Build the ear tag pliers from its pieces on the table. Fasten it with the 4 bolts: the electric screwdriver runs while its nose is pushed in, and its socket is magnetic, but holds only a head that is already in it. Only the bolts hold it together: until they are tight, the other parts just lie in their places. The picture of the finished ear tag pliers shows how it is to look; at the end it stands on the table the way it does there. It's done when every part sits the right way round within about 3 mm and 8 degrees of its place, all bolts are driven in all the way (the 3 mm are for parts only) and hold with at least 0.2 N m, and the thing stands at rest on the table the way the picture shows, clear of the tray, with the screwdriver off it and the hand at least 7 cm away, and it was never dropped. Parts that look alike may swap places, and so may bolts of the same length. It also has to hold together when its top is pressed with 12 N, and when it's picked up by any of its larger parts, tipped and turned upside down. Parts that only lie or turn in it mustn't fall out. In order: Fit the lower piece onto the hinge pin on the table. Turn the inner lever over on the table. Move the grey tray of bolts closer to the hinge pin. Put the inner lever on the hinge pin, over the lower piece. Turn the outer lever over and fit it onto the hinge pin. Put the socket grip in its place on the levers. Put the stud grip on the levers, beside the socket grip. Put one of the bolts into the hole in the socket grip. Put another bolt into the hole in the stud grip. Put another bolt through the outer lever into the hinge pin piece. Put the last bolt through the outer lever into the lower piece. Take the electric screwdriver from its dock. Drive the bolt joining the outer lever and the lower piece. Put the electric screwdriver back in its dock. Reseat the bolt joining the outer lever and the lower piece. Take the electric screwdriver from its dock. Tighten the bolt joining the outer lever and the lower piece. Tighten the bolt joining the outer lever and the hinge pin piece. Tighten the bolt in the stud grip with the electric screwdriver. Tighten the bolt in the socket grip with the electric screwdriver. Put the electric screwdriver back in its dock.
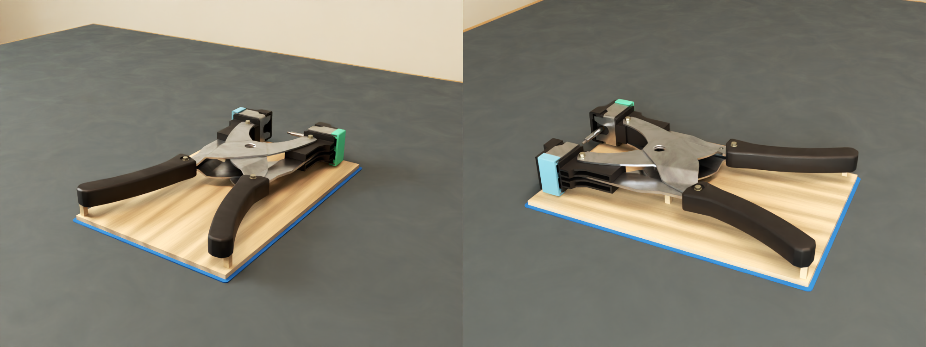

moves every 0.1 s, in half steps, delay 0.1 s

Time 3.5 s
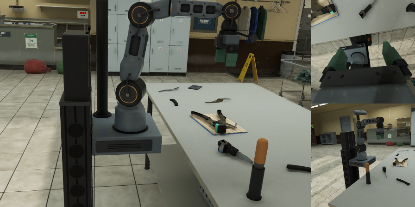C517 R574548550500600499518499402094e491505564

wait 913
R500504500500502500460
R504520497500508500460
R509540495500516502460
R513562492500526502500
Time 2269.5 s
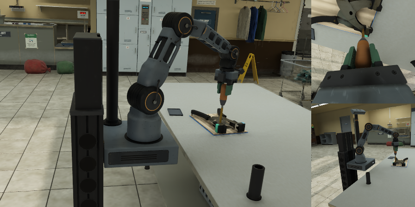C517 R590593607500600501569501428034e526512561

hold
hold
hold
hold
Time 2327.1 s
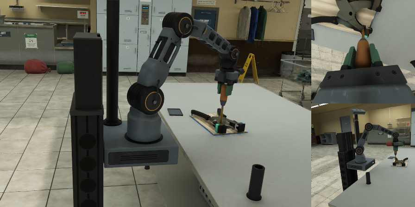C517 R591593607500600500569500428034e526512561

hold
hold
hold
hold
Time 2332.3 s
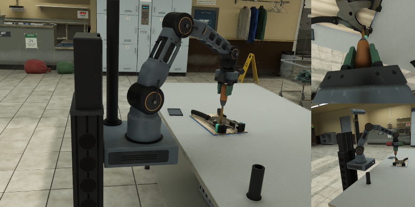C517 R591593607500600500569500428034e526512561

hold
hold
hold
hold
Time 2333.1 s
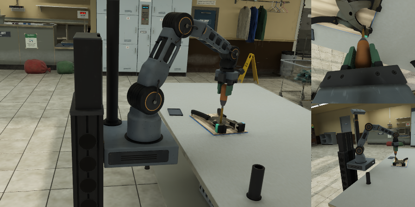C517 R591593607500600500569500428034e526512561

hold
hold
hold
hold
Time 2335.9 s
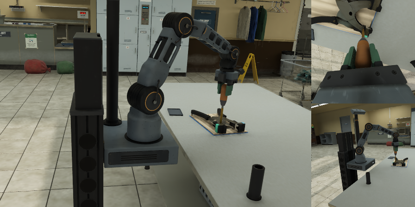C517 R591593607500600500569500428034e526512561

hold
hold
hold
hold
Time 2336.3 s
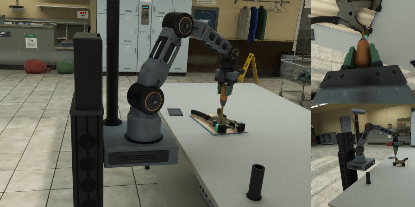C517 R591593607500600500569500428034e526512561

hold
hold
hold
hold
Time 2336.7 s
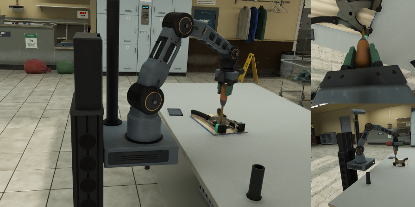C517 R591593607500600500569500428034e526512561

hold
hold
hold
hold
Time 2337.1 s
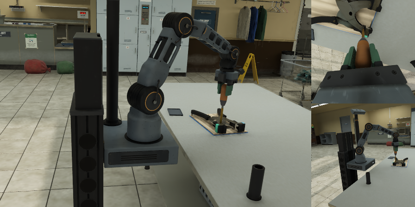C517 R591593607500600500569500428034e526512561

hold
hold
hold
hold
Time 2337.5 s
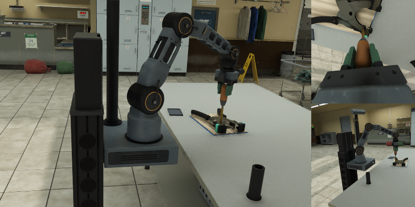C517 R591593607500600500569500428034e526512561

hold
hold
hold
hold
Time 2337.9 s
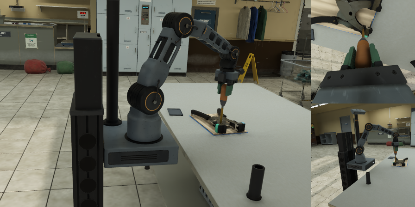C517 R591593607500600500569500428034e526512561

hold
hold
hold
hold
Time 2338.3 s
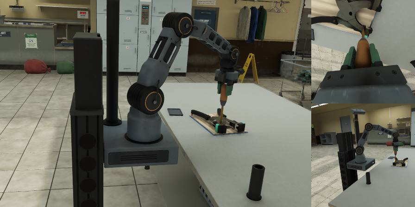C517 R591593607500600500569500428034e526512561

hold
hold
hold
hold
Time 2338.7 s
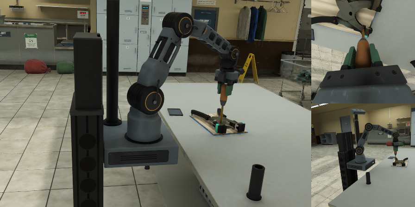C517 R591593607500600500569500428034e526512561

hold
hold
hold
hold
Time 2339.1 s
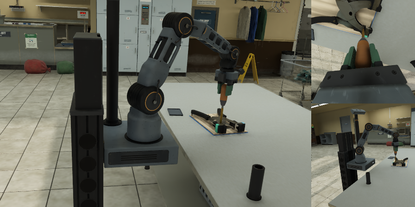C517 R591593607500600500569500428034e526512561

hold
hold
hold
hold
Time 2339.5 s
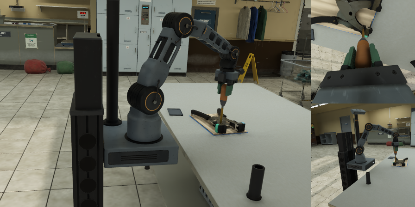C517 R591593607500600500569500428034e526512561

hold
hold
hold
hold
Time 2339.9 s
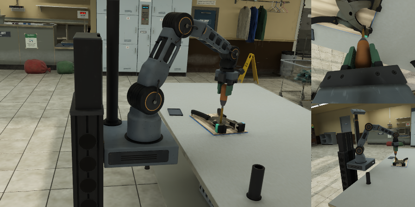C517 R591593607500600500569500428034e526512561

hold
hold
hold
hold
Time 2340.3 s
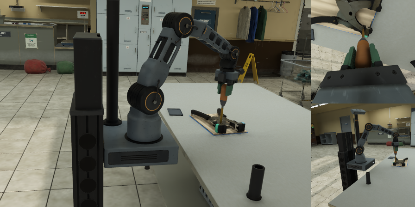C517 R591593607500600500569500428034e526512561

hold
hold
hold
hold
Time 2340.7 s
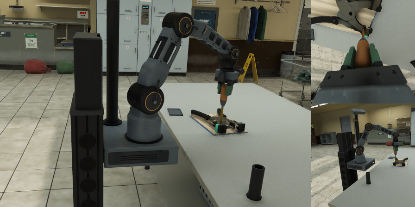C517 R591593607500600500569500428034e526512561

hold
hold
hold
hold
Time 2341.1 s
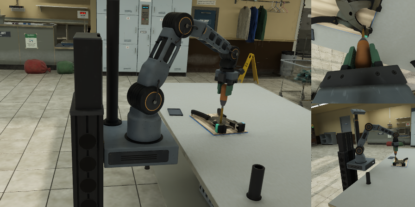C517 R591593607500600500569500428034e526512561

hold
hold
hold
hold
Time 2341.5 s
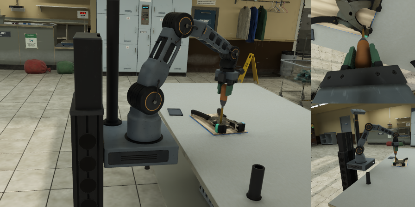C517 R591593607500600500569500428034e526512561

hold
hold
hold
hold
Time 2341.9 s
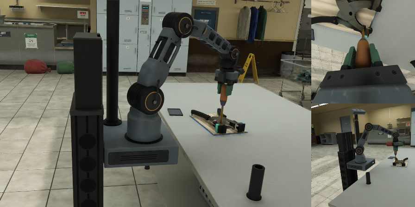C517 R591593607500600500569500428034e526512561

hold
hold
hold
hold
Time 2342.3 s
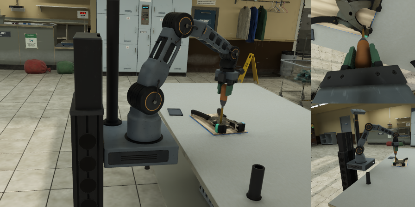C517 R591593607500600500569500428034e526512561

hold
hold
hold
hold
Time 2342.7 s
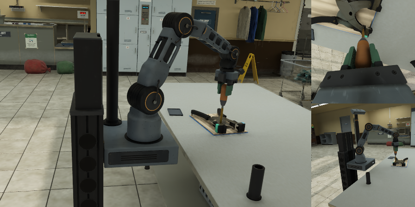C517 R591593607500600500569500428034e526512561

hold
hold
hold
hold
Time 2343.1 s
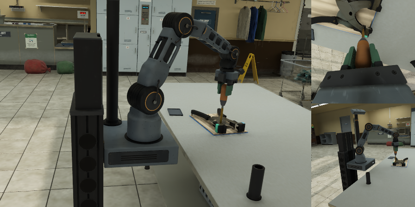C517 R591593607500600500569500428034e526512561

hold
hold
hold
hold
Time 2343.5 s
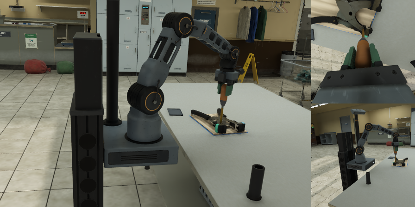C517 R591593607500600500569500428034e526512561

hold
hold
hold
hold
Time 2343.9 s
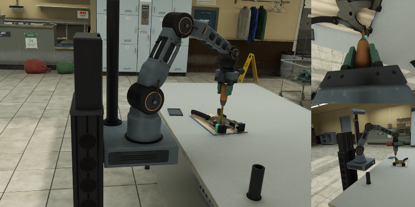C517 R591593607500600500569500428034e526512561

hold
hold
hold
hold
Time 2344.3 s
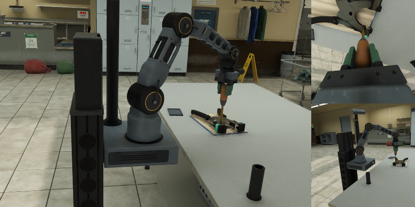C517 R591593607500600500569500428034e526512561

hold
hold
hold
hold
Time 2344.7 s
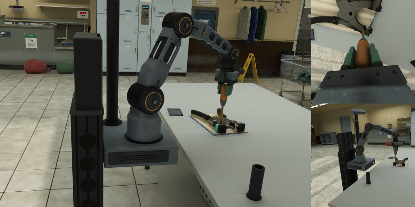C517 R591593607500600500569500428034e526512561

hold
hold
hold
hold
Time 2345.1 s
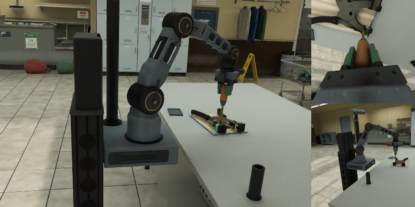C517 R591593607500600500569500428034e526512561

hold
hold
hold
hold
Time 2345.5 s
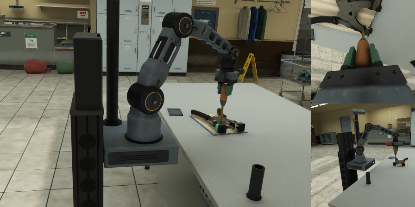C517 R591593607500600500569500428034e526512561

hold
hold
hold
hold
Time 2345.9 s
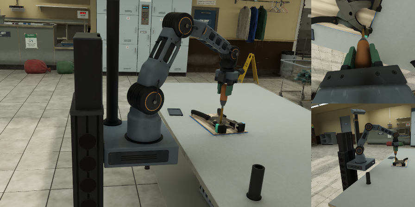C517 R591593607500600500569500428034e526512561

hold
hold
hold
hold
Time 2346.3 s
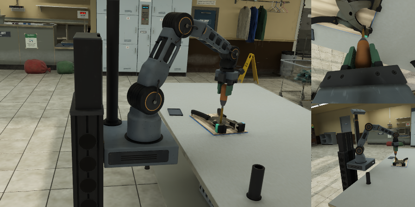C517 R591593607500600500569500428034e526512561

hold
hold
hold
hold
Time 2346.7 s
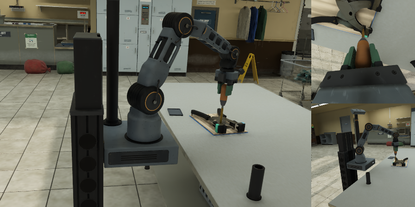C517 R591593607500600500569500428034e526512561

hold
hold
R500504500
R500506500
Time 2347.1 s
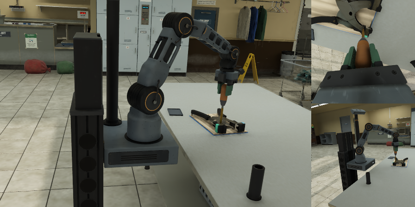C517 R591593607500600500569500428034e526512561

R500508500
R500508500
R500508500
hold
